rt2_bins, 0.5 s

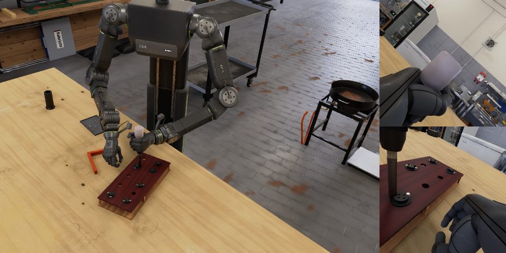R 496 -35 786, 0 37 -93, 100 0 0, 2, tips 14 29 90, 15 50 91, 5 37 62, -8 34 56, -18 33 50. L 514 2 948, 25 -97 5, -96 -26 -13, 0, tips 29 -53 87, 17 -30 59, 5 -29 59, -7 -26 55, -18 -25 53. Base. Camera 1541 431 1787, -81 -14 -57, -22 97 8

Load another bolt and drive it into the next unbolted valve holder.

0 128 128 128 128 128 128 246 128 128 128 128 128 128 128 128 128 128 128 128 128 128 128 129 129 133 128 128 130 255 128 129 128 128 128 128 128 128 128 128 128 128 128 128 128 128 128 128
